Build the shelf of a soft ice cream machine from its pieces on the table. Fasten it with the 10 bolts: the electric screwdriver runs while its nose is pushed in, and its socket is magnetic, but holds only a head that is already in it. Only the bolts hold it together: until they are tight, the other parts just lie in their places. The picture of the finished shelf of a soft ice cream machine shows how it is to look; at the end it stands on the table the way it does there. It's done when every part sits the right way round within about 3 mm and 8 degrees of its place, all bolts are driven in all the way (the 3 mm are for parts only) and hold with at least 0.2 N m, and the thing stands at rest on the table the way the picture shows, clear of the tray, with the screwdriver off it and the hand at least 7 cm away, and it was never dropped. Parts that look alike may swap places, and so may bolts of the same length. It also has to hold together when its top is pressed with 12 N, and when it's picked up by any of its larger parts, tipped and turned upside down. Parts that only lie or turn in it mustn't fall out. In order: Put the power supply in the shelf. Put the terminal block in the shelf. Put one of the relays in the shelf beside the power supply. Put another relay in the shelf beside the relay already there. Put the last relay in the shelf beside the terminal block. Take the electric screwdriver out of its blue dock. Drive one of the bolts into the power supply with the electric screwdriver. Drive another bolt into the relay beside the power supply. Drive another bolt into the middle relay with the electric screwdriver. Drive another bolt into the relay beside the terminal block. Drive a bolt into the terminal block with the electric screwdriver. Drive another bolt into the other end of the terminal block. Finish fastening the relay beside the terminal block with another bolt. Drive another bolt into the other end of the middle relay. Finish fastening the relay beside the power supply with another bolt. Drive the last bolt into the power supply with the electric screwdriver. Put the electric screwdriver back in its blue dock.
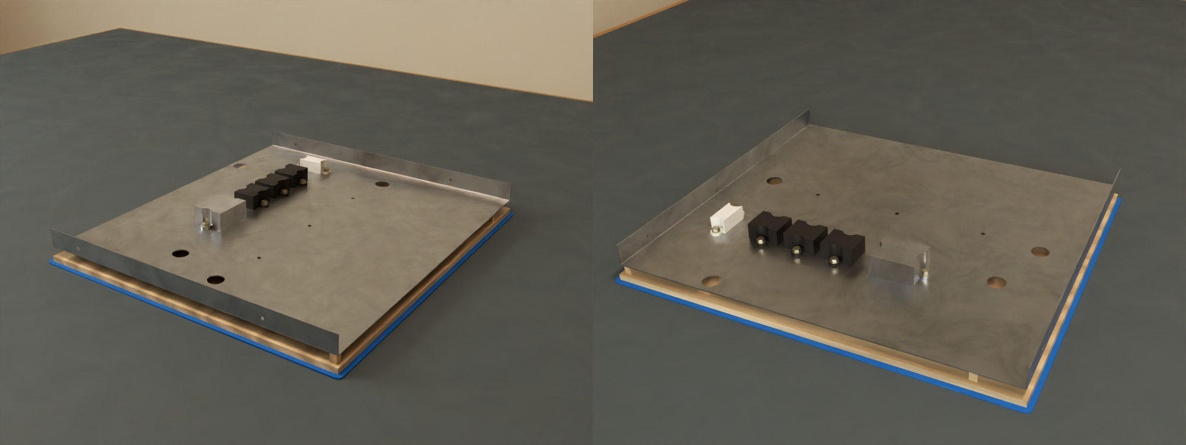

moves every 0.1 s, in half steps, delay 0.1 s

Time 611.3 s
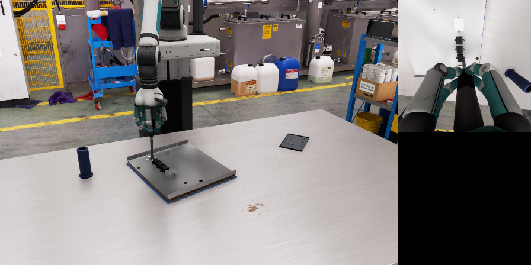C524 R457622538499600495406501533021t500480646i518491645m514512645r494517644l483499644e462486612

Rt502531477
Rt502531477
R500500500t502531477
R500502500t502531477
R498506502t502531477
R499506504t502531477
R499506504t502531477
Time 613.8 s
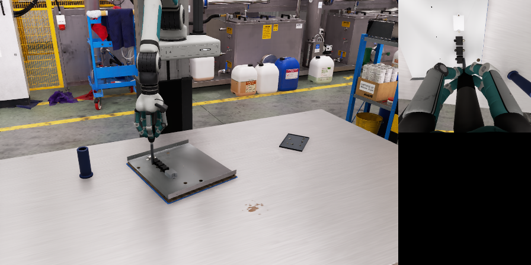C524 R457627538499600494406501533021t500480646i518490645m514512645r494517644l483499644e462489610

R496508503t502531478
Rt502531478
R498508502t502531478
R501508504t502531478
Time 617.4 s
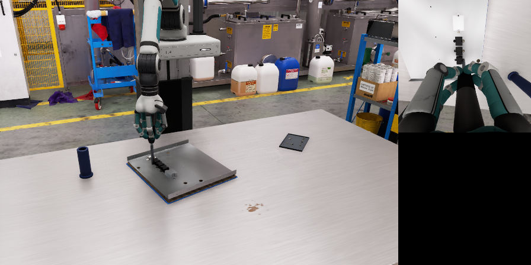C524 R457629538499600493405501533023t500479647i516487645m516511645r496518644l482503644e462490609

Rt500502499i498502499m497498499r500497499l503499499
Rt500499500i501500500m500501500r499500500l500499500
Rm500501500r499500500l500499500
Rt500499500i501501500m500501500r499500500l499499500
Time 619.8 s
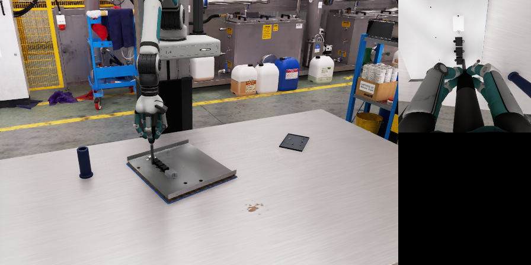C524 R457629538499600493405502533022t500480646i520493646m511516645r489515646l483494646e462490609

hold
Rm476465463
R497524509
R497518509
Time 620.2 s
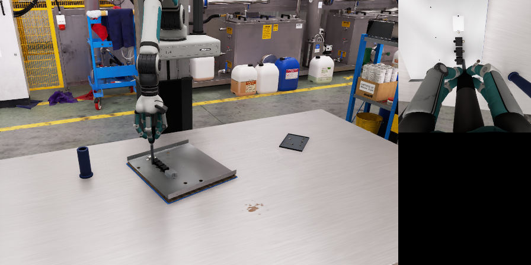C524 R457629538499600493405502533022t500480646i520493646m511516645r489514646l483494646e462490609

R497512509
R497504509
R497492507
R497480505
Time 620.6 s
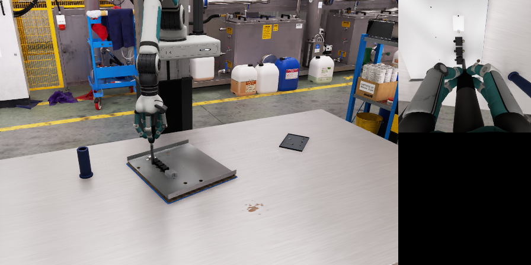C524 R457628538500600493405502533022t500480646i520493646m511516645r489514646l483494646e462490609

R499466504
R498454502
R500460502
R500476502
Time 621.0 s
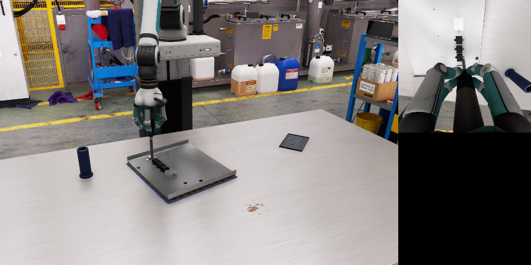C524 R457621538499600494406501533022t500480646i520493646m511516646r489515646l483494646e462486612

R502488502
hold
hold
R498498502
hold
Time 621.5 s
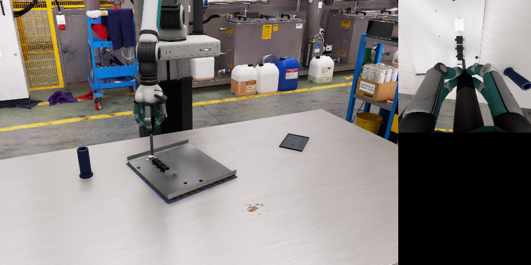C524 R457619538499600495406501533022t500480646i520493646m511516646r489515646l483494646e462485613

hold
hold
hold
hold
hold
hold
hold
hold
hold
hold
hold
hold
hold
hold
hold
hold
hold
hold
hold
hold
hold
hold
hold
hold
hold
hold
hold
hold
hold
hold
Rt500532476
hold
hold
hold
hold
hold
hold
hold
hold
hold
Rl540512462
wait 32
Ri458515460
hold
hold
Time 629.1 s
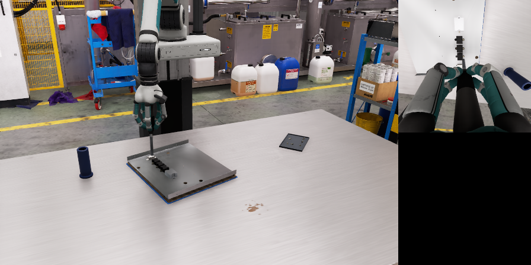C524 R457620538499600495406501533022t500480646i520493646m511516645r489514646l483494646e462485613

hold
hold
hold
hold
hold
hold
hold
hold
hold
hold
hold
hold
hold
Rl540513463
hold
hold
hold
hold
Rt500532477
Ri457514461
hold
hold
hold
hold
hold
Ri457514460
hold
hold
hold
hold
Rl540513462
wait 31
R505492505
R514484510
R533476514500498500500
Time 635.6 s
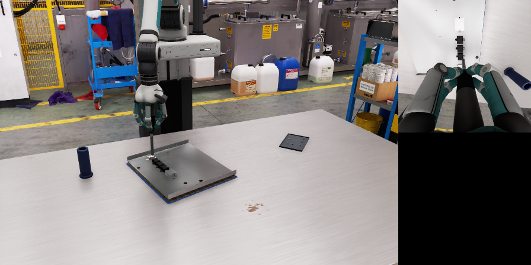C524 R458618539499600495406501533022t500480646i520493646m511516645r489515646l483494646e463483614

R559472522500494500500
R581472530500494500500
R594478536500494500500
R596486538500492500500
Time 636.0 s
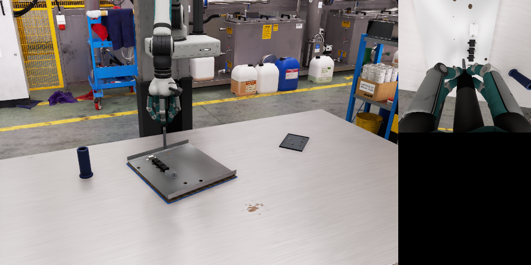C524 R474614544499600494404501529022t500480646i520493646m511516645r489515646l483494646e470478619

R596490536500492498500
R596492536500492498500
R593492534500492498500
R593494534500492500500
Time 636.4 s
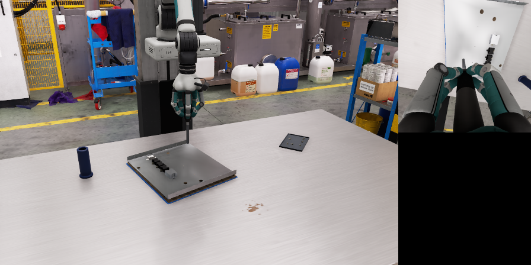C524 R495612551500600494403501523022t500480646i520493646m511516645r489514646l483494646e480475623

R594494536500494500500l540512463
R594494538500494498500
R592496537500492498500
R590500537500492498500
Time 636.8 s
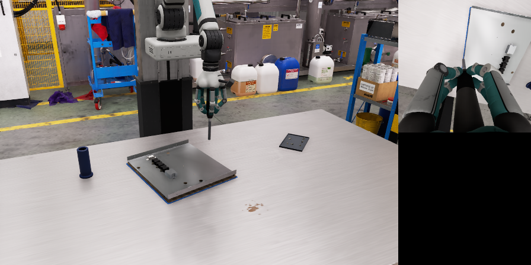C524 R515612559500600494402501518022t500480646i520493646m510516645r489514646l483494646e489475627

R591500541500492498500
R593500542500492498500
R596498538500492498500
R596500536500492498500m477464463
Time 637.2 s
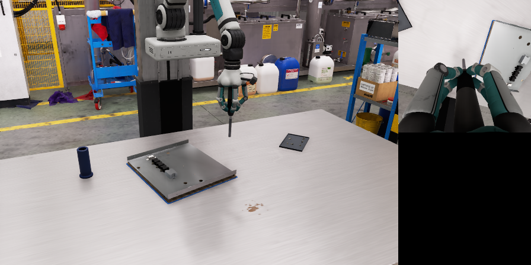C524 R533613566500600493401501513022t500480646i520493646m510516645r489514646l483494646e496475630

R594502536500492500500
R592504537502494500500
R590500539500494498500
R591500541500492498500
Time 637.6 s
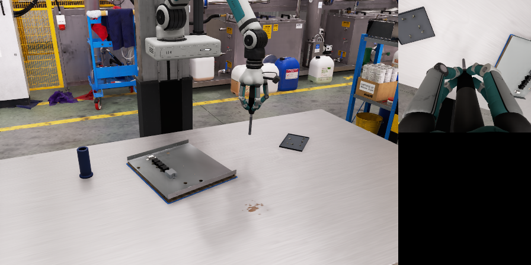C524 R556614575500600493400501507022t500480646i520493646m511516645r489514646l483494646e509479633

R592502537500492498500
R593506534500492498500
R594512536500492498500
R592516537500492498500i457515460
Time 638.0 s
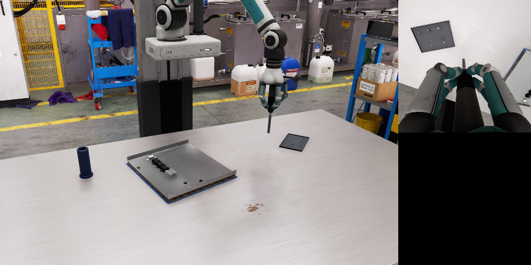C524 R577616582501600493400501501022t500480646i520493646m511516645r489514646l483494646e519485636

R585520534500494498500
R572518528500494498500
R548514518
R524506510
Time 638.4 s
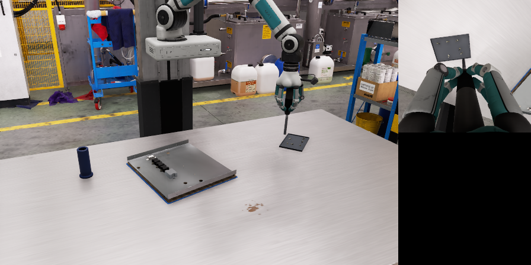C524 R593621588501600493400501497022t500480646i520493646m511516645r489514646l483494646e528493638

R507500505
hold
hold
hold
hold
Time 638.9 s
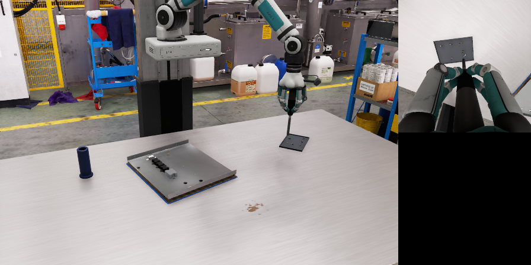C524 R594621588502600493400502497022t500480646i520493646m511516645r490514646l483494646e528494638

hold
hold
hold
hold
hold
hold
hold
hold
hold
hold
hold
hold
hold
hold
hold
hold
hold
hold
hold
hold
hold
hold
hold
hold
hold
hold
hold
hold
hold
hold
hold
hold
Rm478464463
hold
hold
Ri457515459
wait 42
Rm478463463
hold
hold
hold
hold
hold
hold
hold
hold
hold
hold
hold
hold
hold
hold
hold
hold
hold
hold
R498504500500496500500
R500516498500494500500
R498526498500494500500
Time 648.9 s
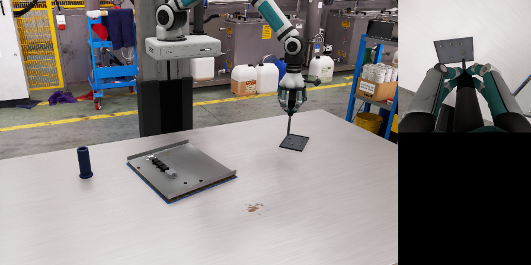C524 R594622588502600493400502495022t500480646i520493646m511516645r490514646l483494646e528494638

R498530498500494498500
R498524500
R500516500500498500500
R498508500
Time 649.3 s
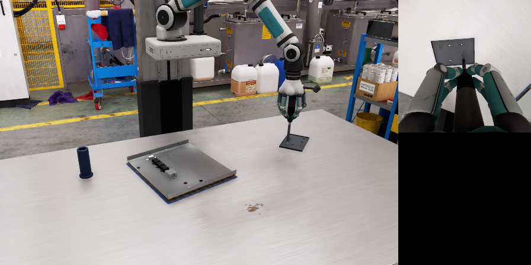C524 R595629588503600493400502492022t500480646i520493646m511516645r490514646l483494646e530498636

R498504502500498500500
R504498511500484498500
R512496524500466498500
R520496533500450500500
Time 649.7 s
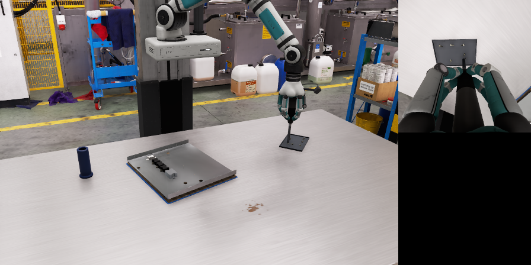C524 R596630590504600494402502479022t500480646i520493646m511516645r490514646l483494646e531499637

R525496538500440500500
R529498538500432500500
R532498533500428500500r524467463
R537498526500426500500
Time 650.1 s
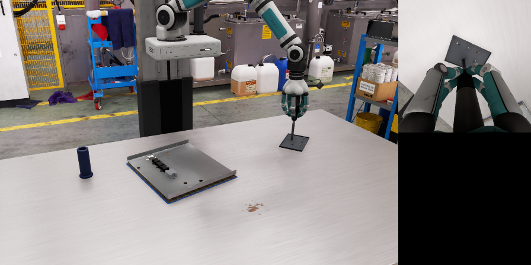C524 R602630597505600496419502441022t500480646i520493646m511516645r490514646l483494646e533499640

R541496523500422500500
R542496521502418498500
R544496519502414498500
R539498515500432500500
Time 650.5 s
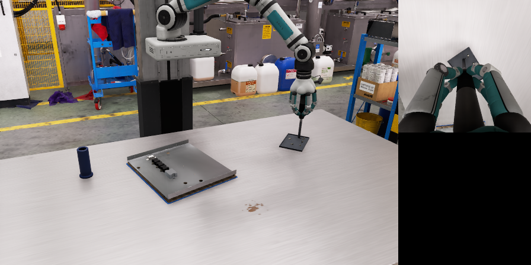C524 R612630602507600500473502404022t500480646i520493646m511516645r490514646l483495646e537505642

R533498512500458500500
R522498508500480498500
R514498502
R508498501
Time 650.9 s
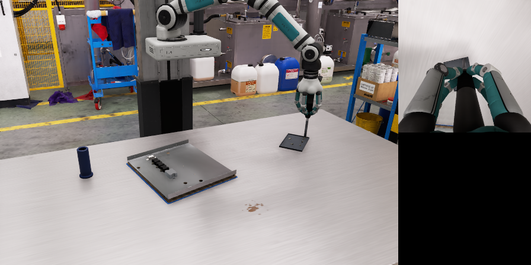C524 R618630603507600501493501400022t500481646i519493646m511516645r490515646l483495646e540509642

R504496501r525466463
R498490502
R495484507497502494500
R484482515488504488500
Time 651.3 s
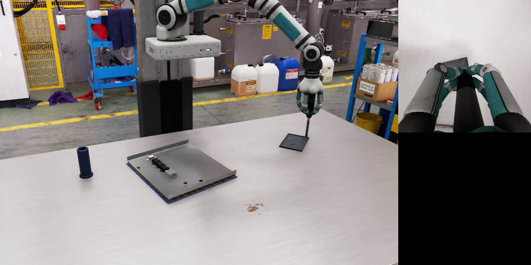C524 R619629604508600500493500400022t500480646i520493646m511516645r490515646l483495646e540508643

R468486526478506480500i457516458
R457490530477506472500r524466463
R448498527480504465500l539511464
R445506520485504460500
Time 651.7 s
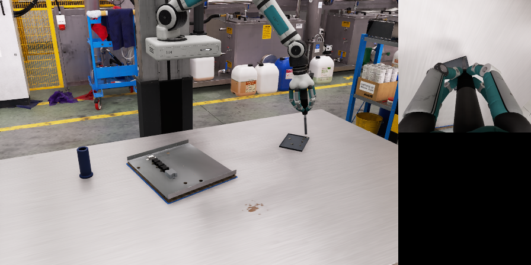C524 R611628608526595484488486402022t500480646i520493646m511516645r490514646l483495646e533492649

R446512516488502457500
R447516511492504457500
R447520509498506456500
R448522503504510453500l539512464
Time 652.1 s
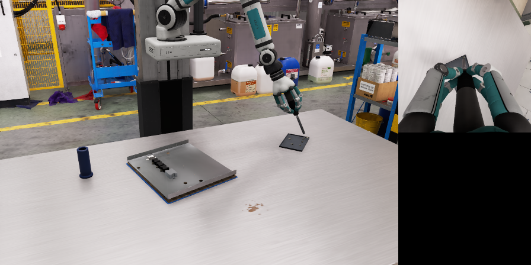C524 R601631611554581477480486403022t500480646i520493646m511516645r489514646l483494646e529488647

R449526499511512449500
R449530497520512450500
R453534496525512449500
R456538494529512448500
